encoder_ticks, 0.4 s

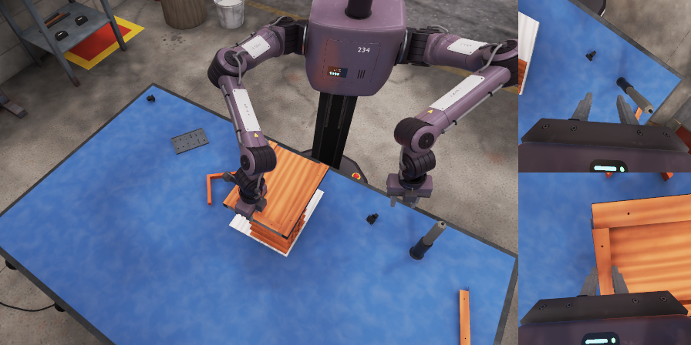R joints 106 27 -123 67 -72 22 60, 599 -240 182, -1 -2 -100, -94 34 1, 24. L joints 123 28 -127 92 -76 25 -31, 525 205 257, -1 12 -99, -3 99 12, 45. Torso joints 733. Base. Camera 1104 -83 1186, -55 -14 -83, -19 98 -4
3254,2353,646,2815,1224,2301,2728,24,3450,2367,604,3096,1185,2327,1693,45,733,0,0,2048

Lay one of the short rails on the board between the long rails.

3247,2369,652,2830,1240,2290,2732,1,3450,2367,604,3096,1185,2327,1692,45,733,0,0,2048
